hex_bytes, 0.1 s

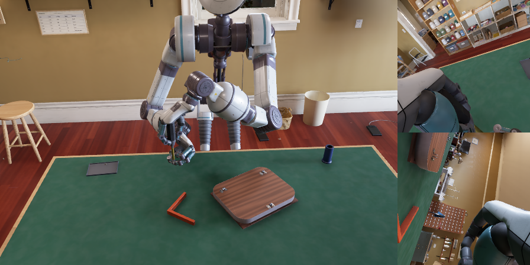R -131 865 1128, -53 18 -83, 79 -26 -56, 0, tips 24 50 133, 28 65 135, 9 55 83. L -126 737 1130, -3 100 0, 86 3 50, 22, tips 25 -39 153, 34 -82 154, 9 -80 154. Base. Camera 1795, -1 53 85, 100 3 0

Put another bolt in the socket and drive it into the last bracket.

800800800800800800FFF80080080080080080080080080080780882980A80D7C6F0F800800800800800800800800800800800800
